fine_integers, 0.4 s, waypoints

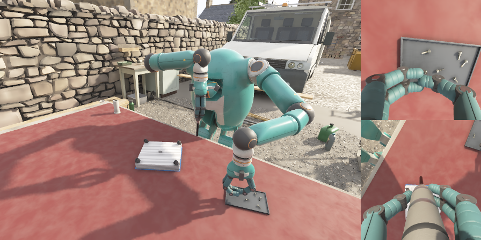R 404 100 997, 1 1 -100, 77 64 1, 25, tips 0 -21 145, 12 21 146, -12 21 146. L 533 365 788, -2 5 -100, -42 91 5, 0, tips 0 4 128, 12 -4 130, -12 -2 129. Base. Camera 1048 486 1312, -72 -55 -43, -61 79 2
40380,9980,99665,-13364,-28429,-200,2518,0,-2126,14503,1151,2058,14635,-1151,2145,14628,53290,36519,78812,6768,-30551,-814,0,0,386,12830,1152,-443,12970,-1151,-235,12893,0,0,0

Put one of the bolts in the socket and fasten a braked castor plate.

40348,9990,99787,-13370,-28419,-213,1070,0,18,13559,1151,166,13846,-1152,401,14017,51812,34022,79455,976,-31935,1585,0,0,-317,12326,1151,344,12523,-1152,324,12552,-2,1,0
